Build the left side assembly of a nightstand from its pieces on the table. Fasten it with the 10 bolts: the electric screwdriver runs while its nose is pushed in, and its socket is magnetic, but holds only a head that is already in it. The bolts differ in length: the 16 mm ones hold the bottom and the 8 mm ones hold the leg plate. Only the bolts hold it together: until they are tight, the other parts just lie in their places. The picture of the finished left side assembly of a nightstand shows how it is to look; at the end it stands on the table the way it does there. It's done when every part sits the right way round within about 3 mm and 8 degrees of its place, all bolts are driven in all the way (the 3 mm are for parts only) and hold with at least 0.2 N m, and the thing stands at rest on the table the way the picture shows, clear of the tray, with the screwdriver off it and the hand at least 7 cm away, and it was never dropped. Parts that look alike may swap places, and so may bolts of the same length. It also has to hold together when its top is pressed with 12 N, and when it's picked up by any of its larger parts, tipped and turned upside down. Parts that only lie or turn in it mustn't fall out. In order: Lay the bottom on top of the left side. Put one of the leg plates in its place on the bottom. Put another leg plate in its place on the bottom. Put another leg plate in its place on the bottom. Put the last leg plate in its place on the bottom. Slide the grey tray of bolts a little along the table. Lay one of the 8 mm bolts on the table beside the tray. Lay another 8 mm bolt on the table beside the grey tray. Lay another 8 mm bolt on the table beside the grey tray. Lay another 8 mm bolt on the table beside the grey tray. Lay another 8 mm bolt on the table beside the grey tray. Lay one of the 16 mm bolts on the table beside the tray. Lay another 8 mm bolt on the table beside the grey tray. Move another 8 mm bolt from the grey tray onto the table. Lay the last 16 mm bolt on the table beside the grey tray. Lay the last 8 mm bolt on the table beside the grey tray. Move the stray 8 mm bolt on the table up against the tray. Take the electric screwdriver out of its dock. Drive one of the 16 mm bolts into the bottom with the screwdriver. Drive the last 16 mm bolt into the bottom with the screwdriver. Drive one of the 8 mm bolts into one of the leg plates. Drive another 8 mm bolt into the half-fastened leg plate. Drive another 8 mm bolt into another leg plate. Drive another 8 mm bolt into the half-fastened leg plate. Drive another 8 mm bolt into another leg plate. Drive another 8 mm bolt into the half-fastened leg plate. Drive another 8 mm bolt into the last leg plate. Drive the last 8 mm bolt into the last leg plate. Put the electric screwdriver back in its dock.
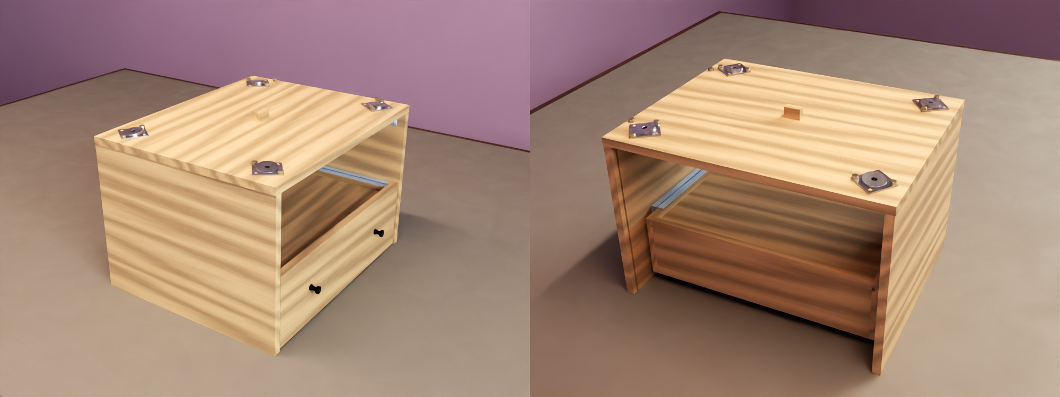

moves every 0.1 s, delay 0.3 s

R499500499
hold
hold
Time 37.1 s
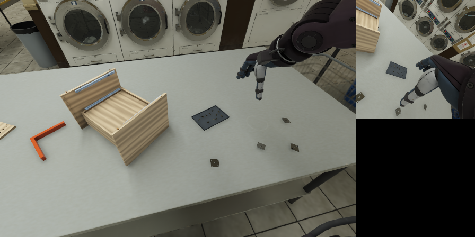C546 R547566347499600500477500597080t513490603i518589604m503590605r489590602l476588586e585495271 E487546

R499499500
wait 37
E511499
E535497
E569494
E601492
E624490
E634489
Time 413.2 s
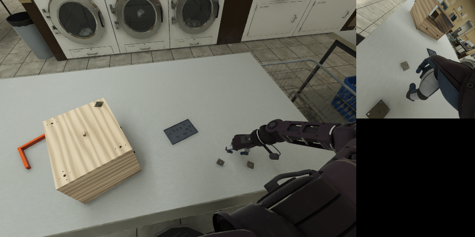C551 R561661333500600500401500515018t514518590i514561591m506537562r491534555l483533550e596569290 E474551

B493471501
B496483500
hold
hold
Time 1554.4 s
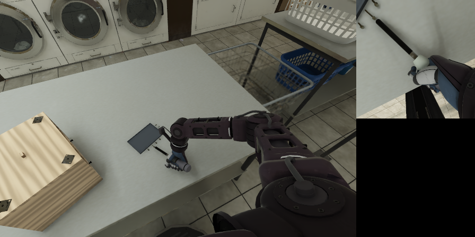C551 R489663315449551431549583526000t530553587i516530560m504529560r492525556l482524555e557591315 E474551

R499499499501500500500
hold
Rm501508487
hold
hold
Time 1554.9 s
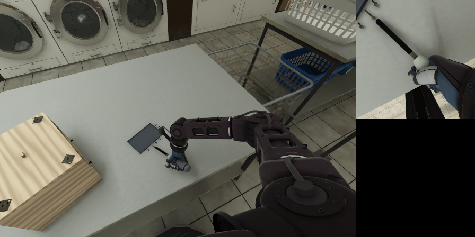C551 R489663315450552431549583526000t530553587i516530560m504528560r493525556l482524555e557590315 E474551

hold
hold
hold
Ri502509484
hold
Rm500508487
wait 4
Rm499508487l500510484
hold
Rr498511490
hold
hold
hold
Rm500508487
hold
R500500500503499497500
R500502500506497494500
R500503500508496492500i501509484m501508487e492493507
R500503499508497492500e490490510
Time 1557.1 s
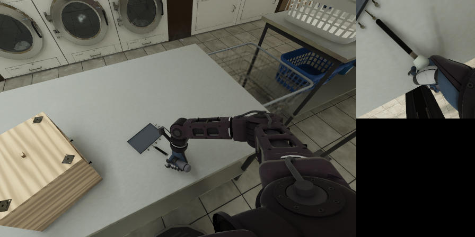C551 R489663315450552431549583527000t530553587i517530560m504528560r492524556l482524555e557590315 E474551

R501502499508497492500e490489510
R501502499508496492500r499512491e488490510
R501502500507496492500l499509484
R501502500506497494500e490494506
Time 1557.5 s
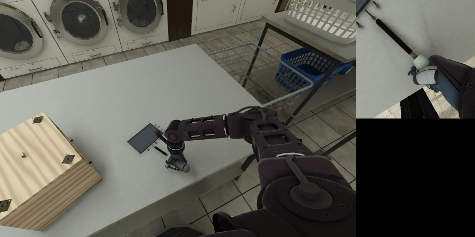C551 R490665315459564435556574537000t530553587i516530560m505528560r492524556l482524555e554588317 E474551

R500502499504499496500m500508487
R500502499e495495504
R500502499r499511490
R500501500
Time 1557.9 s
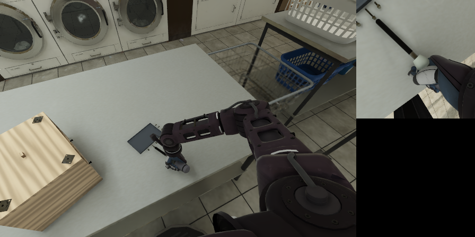C551 R490666316468573440561565546000t530553587i516530560m505528560r493525556l482524555e549585321 E474551

R500502500
R500502500i502509484
R500498499
Rt498502498
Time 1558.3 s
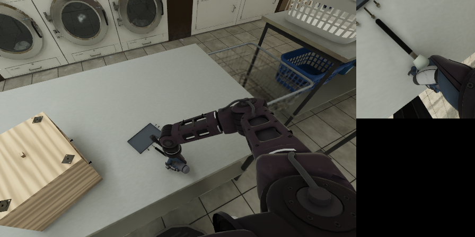C551 R490667316469574440561564547000t530553587i516530560m505528560r493525556l482524555e548584322 E474551

Rt499502499m499508487
Rl500509483
hold
hold
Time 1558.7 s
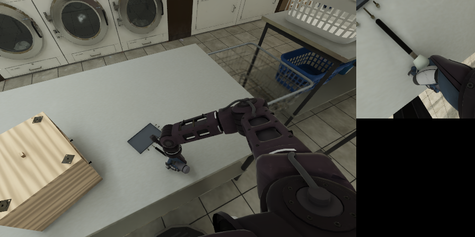C551 R491667316469574440561564547000t530553586i517530560m505528560r493524556l482524555e548584321 E474551

Rm500508487
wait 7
R501500500501498498500
R502500501503496497500i501509484e495495504
R503500502504495496500
R503499502504495496500m501508487e492493505
R502499502503495496500
R502500502503495496500e492493504
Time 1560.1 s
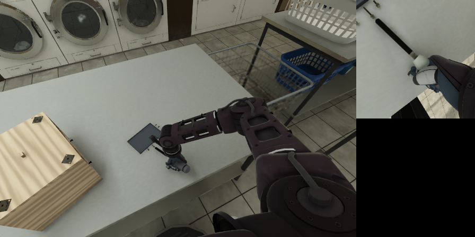C551 R491667316472575441561562549000t530553587i517530560m504528560r493524556l482524555e547583322 E474551

R501500501
R499501500m500508487e494495503
R498501501
R497500501
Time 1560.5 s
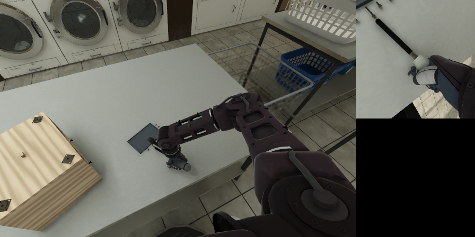C551 R493668317480579443560556557000t530553587i516530560m505528560r493524556l482524555e544581324 E474551

R497499501t498503498
R497499501
R497500501r498511491
R498500501l500510484
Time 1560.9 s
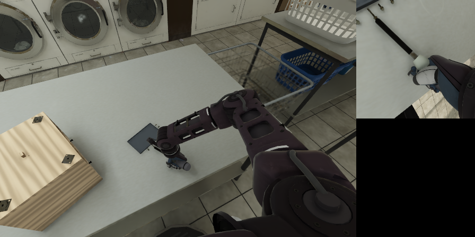C551 R492668318481580443560555558000t530553587i516529560m505528560r493524556l482524555e542580325 E474551

hold
R499500500t498503498
Rt498504498m499508487
Ri502509485
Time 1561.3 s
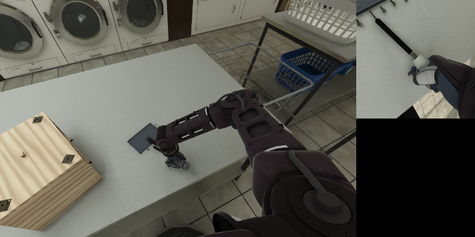C551 R491668319481580443560555558000t530553586i516529560m505528560r492524556l482524555e541580325 E474551

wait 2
Rt499502499m500508487
Rl500509483
R499499499498501500500
R498498499495502503500t499502499
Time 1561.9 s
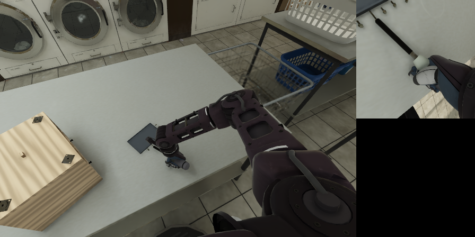C551 R491668319481580444560555558000t529553586i516530560m504528560r492525556l482524555e541580325 E474551

R498497499493504505500
R497497498492505506500r499511490
R497497498491505507500
R497496498491504507500
R497496498491504507500
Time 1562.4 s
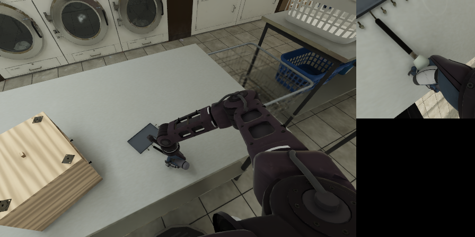C551 R491668319475576440559561553000t530553586i517530560m504528560r492525556l482524555e543580324 E474551

R497496498491504506500m501508487
R498497498493504505500
R499498499496502503500
Rl499509483
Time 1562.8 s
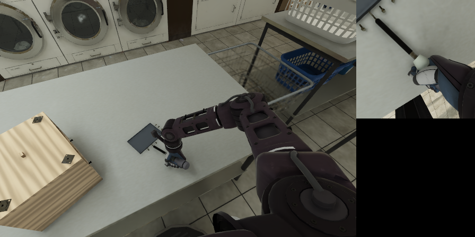C551 R489666318464565433555573541000t530553587i517530560m504528560r493524556l482524555e547581323 E474551

R499498499m500508487
hold
R499497499
R499496499
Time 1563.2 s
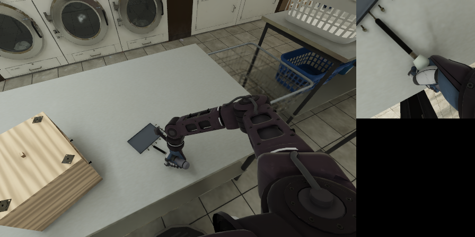C551 R488665318458558430552578534000t530553586i517530560m505528560r493524556l482524555e549582322 E474551

hold
R500497499
R501498498
R503499497r499512491
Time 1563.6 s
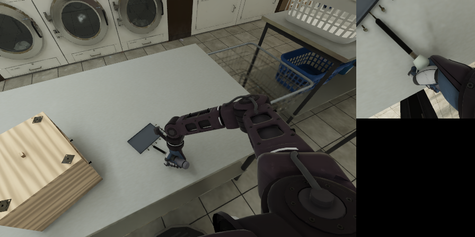C551 R488664317458558430552578534000t530553586i517530560m505528560r493524556l482524555e549582322 E474551

R504500495m499508487
R504500495
R502500497
Rl500509483
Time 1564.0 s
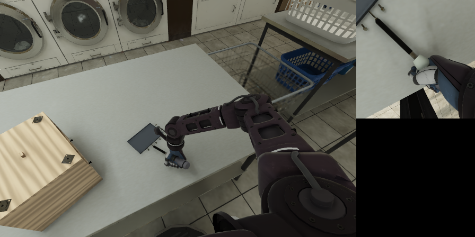C551 R489664317458558430552578534000t530553586i517530560m505528560r493525556l482524555e550581322 E474551

hold
Rm500508487
hold
hold
Ri501509485
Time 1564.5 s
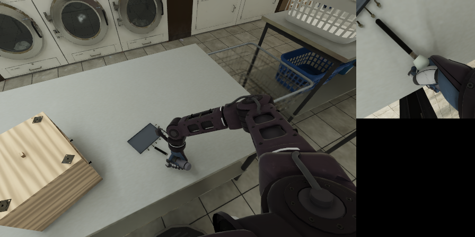C551 R490664316458558430552578534000t530553586i517530560m505528560r492524556l482524555e551581322 E474551

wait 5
Rm501508487
hold
Rr498511490
hold
hold
hold
Ri502509485m500508487
Rr499511490
R499499499501501500500
R498500498501502500500
R497501497501503500500
R495501496500504500500e498499501
R496500496500504500500
R498500498m499508487
R500501499
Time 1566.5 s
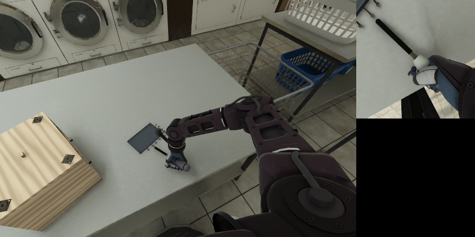C551 R489665315456558432553578532000t530553586i517530560m505528560r493524556l482524555e551582322 E474551

hold
R499500500
R499499500
R499499500500500499500i501509485
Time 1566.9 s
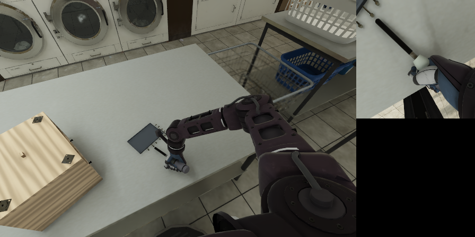C551 R488665315454558433554579531000t530553587i517530560m504528560r493524556l482524555e550582322 E474551

hold
Rm500508487
hold
Rr499512491
hold
Rt498503498
hold
R500500500502499497500m501508487
R501501500505497494500t499502499
R502502500507496492500
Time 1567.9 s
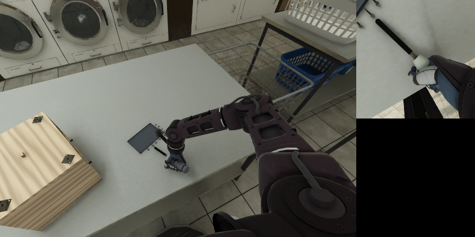C551 R488665315454558433554578531000t530553586i516530560m504528560r493525556l482524555e550582322 E474551

R502502500508496492500i502509485l500510483
R502502500508496492500
R502502501508496492500
R502502501508495492500
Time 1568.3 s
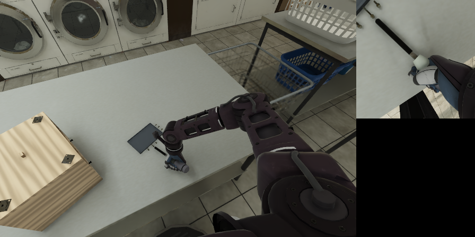C551 R489666316461567436558571539000t530553586i516530560m505528560r493525556l482524555e548581323 E474551

R503502500508495491500m500508488r498511490
R502501500506497493500
hold
R499498499m499508487
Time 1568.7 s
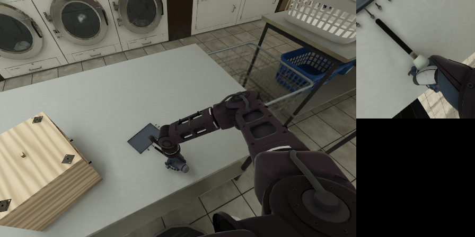C551 R491668317473577443563559551000t530553586i517530560m505528560r493525556l483524555e544580324 E474551

hold
R499497499
R499497500
R499497500
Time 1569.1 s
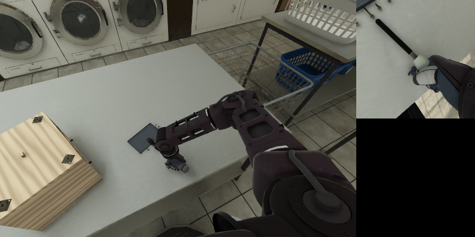C551 R491668317478581445564555554000t530553586i517530560m505528560r492524556l482524555e542580324 E474551

R499497500
R500497498
R502499497
R504500496i501509485
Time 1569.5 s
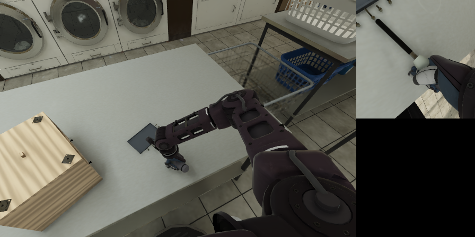C551 R491667317478580445564555554000t530553586i517530560m504528560r492524556l482524555e541580324 E474551

R504500495
R503500495
Rl499509484
Rm500508488r499511490
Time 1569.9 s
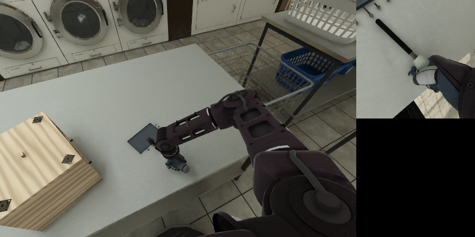C551 R492667316478580445564555554000t530553586i516530560m504528560r492524556l482524555e542580324 E474551

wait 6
Rm501508487
Ri502509485
Rr499512491l500509483
hold
hold
Rm500508487
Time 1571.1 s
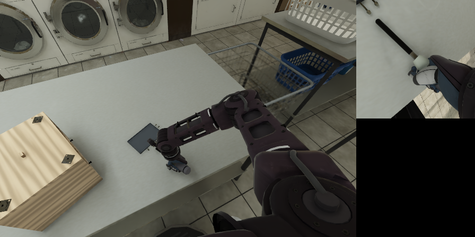C551 R492667315478580445564555554000t530553586i517530560m505528560r493525556l482524555e543580324 E474551

hold
hold
hold
Rm499508487
hold
hold
hold
Ri501509485r498511490
hold
hold
hold
hold
hold
Rm500508487
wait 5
Ri502509485r499511490
hold
hold
hold
hold
Rm501508487
hold
hold
hold
Rm500508487
hold
R500498499
R500496499i501509485r499512491
R500494500
R501495502m499508487
R502497505
R502499504
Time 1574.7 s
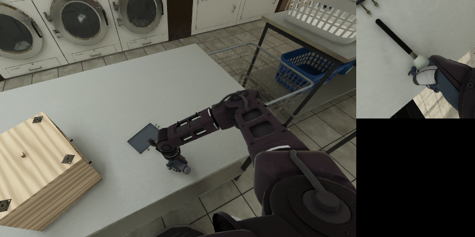C551 R493666315478580445564555554000t530553586i516530560m505528560r493525556l482524555e543580324 E474551

hold
hold
hold
hold
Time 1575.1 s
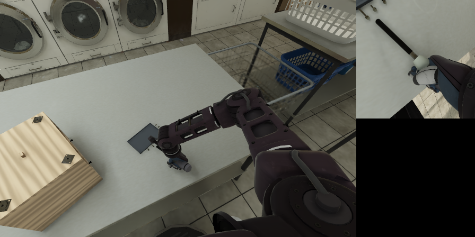C551 R493666317478580445564555554000t530553586i516530560m504528560r493525556l482524555e544579325 E474551

Rr498511490
Rm500508487
hold
hold
hold
hold
Ri502509485
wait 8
Rr499511490
Rm501508487
hold
hold
Ri501509485l500510484
Rm500508487
hold
hold
Rr499512491
hold
Rm499508487
hold
hold
hold
hold
hold
hold
Rm500508487r498511490
hold
hold
Rl499509483
hold
hold
Ri502509485
hold
R499499499
R496500499e495498502
R493500498
R493502499
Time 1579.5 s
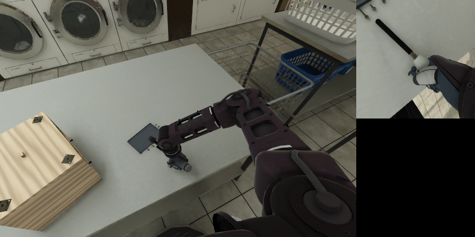C551 R493666317478580445564555554000t530553586i517530560m504528560r492525556l482524555e544579325 E474551

R496504499
hold
Rr499511490
hold
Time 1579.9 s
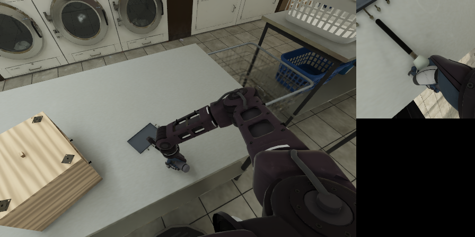C551 R491666317478580445564555554000t530553586i517530560m504528560r492525556l482524555e542579325 E474551

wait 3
Rm501508487l500509483
hold
hold
Rm500508487
hold
R499499500499500501500i501509485
R497499501497501504500
R497499501496501504500
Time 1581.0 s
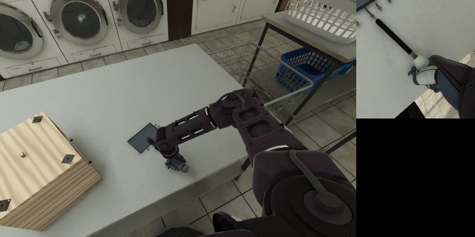C551 R491667317478580445564555554000t530553586i517530560m505528560r493524556l482524555e541579325 E474551

R497499501498501503500r499512491
R497500501
R498500501500500500500m499508487
hold
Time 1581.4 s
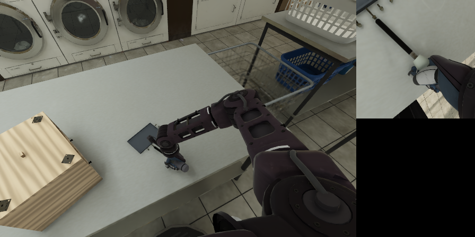C551 R490667317474577442562560551000t530553586i516530560m505528560r493524556l482524555e542580324 E474551

R498499501
hold
hold
Rm500508487
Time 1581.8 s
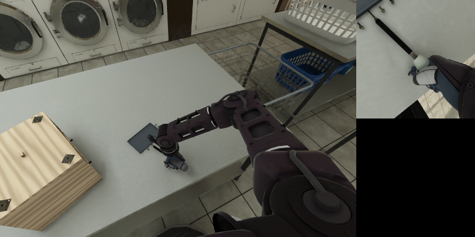C551 R489667318473576442562560550000t530553586i516530560m504528560r493525556l482524555e542580324 E474551

Rr498511490
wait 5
R499499500
hold
hold
R499499500l500510483
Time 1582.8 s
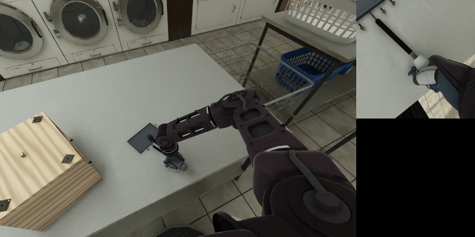C551 R489667318473577442562560550000t530553586i516530560m504528560r492524556l482524555e542580324 E474551

hold
hold
hold
hold
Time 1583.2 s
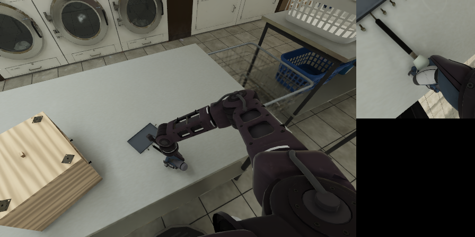C551 R489667318473577442562560550000t530553586i516530560m504528560r492524556l482524555e542580325 E474551

hold
Ri502509485
R499499499498501501500r499512491
R497498499495503504500
R496497499493504506500m501508487
R496496499492504507500
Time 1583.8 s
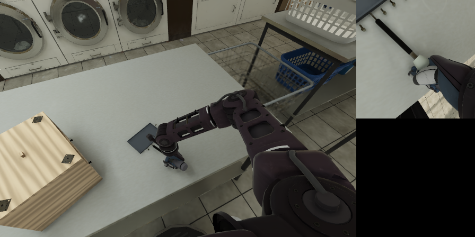C551 R489667318473576442562561550000t530553586i517530560m504528560r492524556l482524555e542580325 E474551

R496496499492504508500r499511490
R496497499492504508500m500508487
R496497499491504507500
R496496499491505507500
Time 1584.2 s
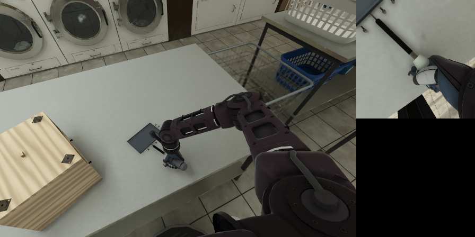C551 R487666318462567436558571540000t530553586i517530560m505528560r493525556l482524555e545581324 E474551

R496497500493504506500
hold
R499499500498500501500
R499498501
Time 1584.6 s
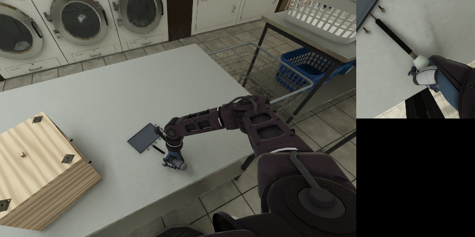C551 R486664317451555432552581528000t530553586i517530560m505528560r493525556l482524555e548582322 E474551

R499497501m499508487
R498496500
R498496500l499509484
hold
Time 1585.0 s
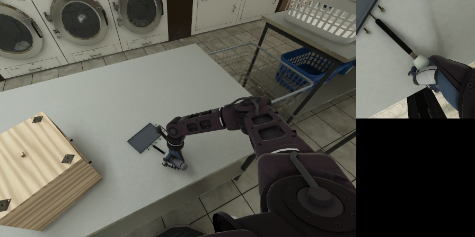C551 R486664317449552431551582526000t530553586i517530560m505528560r493525556l482524555e550583322 E474551

R500498499
R501499497
R503500496
R504500495m500508487
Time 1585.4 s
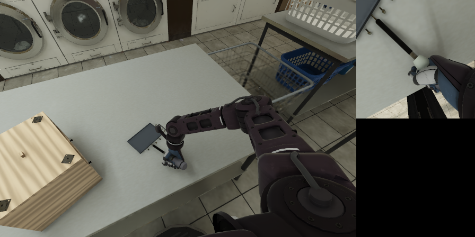C551 R485663317450552431551582525000t530553586i517530560m504528560r493525556l482524555e550582322 E474551

R504500495
Rr498511490
Ri501509485
hold
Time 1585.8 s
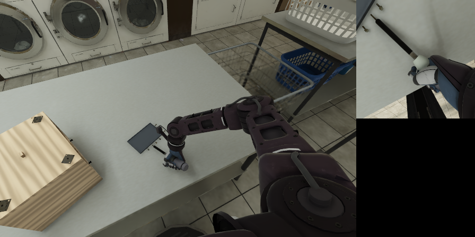C551 R487663316450552431551582525000t530553586i517530560m504528560r493525556l482524555e551582322 E474551

Rl500509483
hold
hold
hold
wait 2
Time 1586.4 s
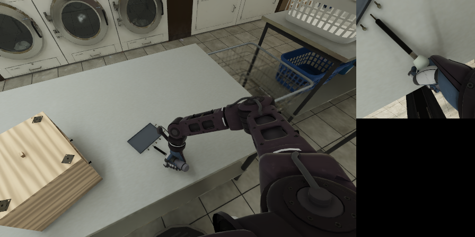C551 R487663316450552431551582525000t530553586i516530560m505528560r492524556l482524555e551582321 E474551

Rr499512491
hold
hold
R500499499
hold
hold
hold
hold
hold
hold
Rr498511490
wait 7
R500498498r499511490
R502493496
R505488494
R507481493m501508487e513486502
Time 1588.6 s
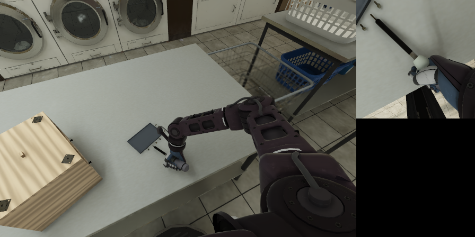C551 R487663316450552431551582525000t530553586i516530560m505528560r492524556l482524555e552582321 E474551

R507476493501499500500
R502473500505494501500i502509484
R496473508508488503500m500508487
R487474516512482505500
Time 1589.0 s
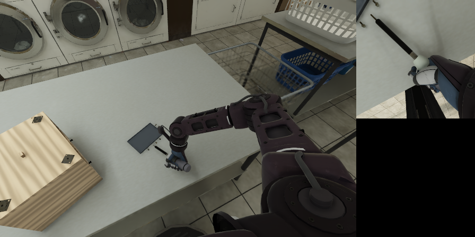C551 R489659314450552431551582525000t530553586i516530560m505528560r493524556l482524555e555579322 E474551

R482475522515478507500
R479476523517476507500r499512491
R479476524517475507500
R480475524517475507500l500510483e488483508
